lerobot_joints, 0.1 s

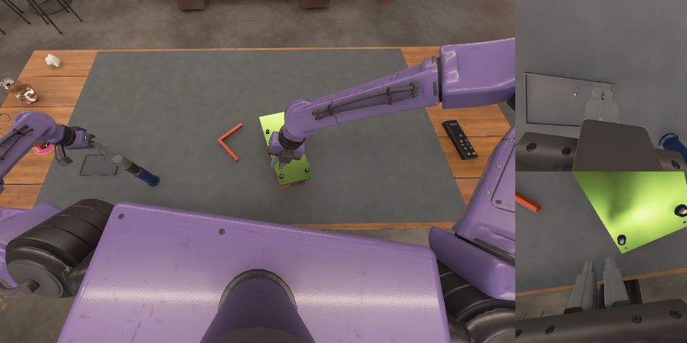R joints 122 16 46 116 -44 -49 -97, 357 -20 170, -15 16 -98, 1 -99 -16, 14. L joints 136 101 22 71 -62 -69 -1, 367 670 67, 19 -8 -98, 15 -98 11, 2. Torso joints 800. Base. Camera 106 8 730, 36 5 -93, 14 -99 0
{"right_j1.pos": 121.6, "right_j2.pos": 15.6, "right_j3.pos": 46.4, "right_j4.pos": 116.3, "right_j5.pos": -43.8, "right_j6.pos": -48.9, "right_j7.pos": -97.2, "right_grip.pos": 15, "left_j1.pos": 136.5, "left_j2.pos": 101.0, "left_j3.pos": 21.9, "left_j4.pos": 71.3, "left_j5.pos": -61.6, "left_j6.pos": -68.9, "left_j7.pos": -1.1, "left_grip.pos": 2, "t1.pos": 800.2, "forward.pos": 0.0, "left.pos": 0.0, "turn_left.pos": 0.0}

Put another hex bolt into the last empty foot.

{"right_j1.pos": 119.2, "right_j2.pos": 17.3, "right_j3.pos": 47.0, "right_j4.pos": 112.6, "right_j5.pos": -34.9, "right_j6.pos": -44.6, "right_j7.pos": -88.5, "right_grip.pos": 15, "left_j1.pos": 134.8, "left_j2.pos": 97.6, "left_j3.pos": 22.2, "left_j4.pos": 81.3, "left_j5.pos": -63.7, "left_j6.pos": -70.7, "left_j7.pos": 25.8, "left_grip.pos": 0, "t1.pos": 802.7, "forward.pos": -0.1, "left.pos": 0.0, "turn_left.pos": 0.0}
